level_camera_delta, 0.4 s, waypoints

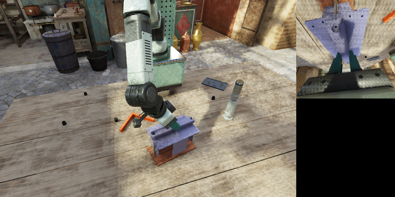R 87 471 457, 51 82 26, -45 0 90, 25. Camera 618, -2 60 80, 100 3 0

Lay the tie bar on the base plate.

R500501499500500500475
